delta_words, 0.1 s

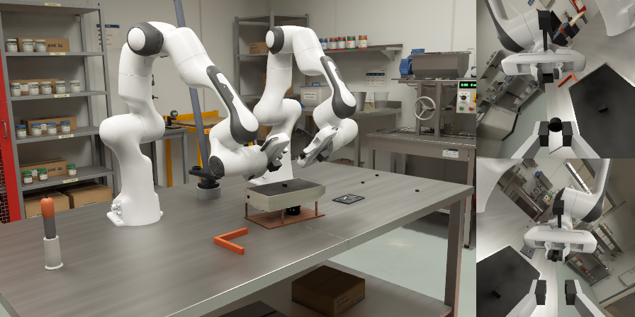R 138 293 1569, 76 0 65, 46 -71 -53, 22. L 224 308 1625, -73 22 -65, -35 70 63, 15. Camera 1297, -1 19 98, 100 3 0

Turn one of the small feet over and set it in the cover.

R right 0 L left 25 up 12 near 8 tipnear 6 tipleft 8 close 15
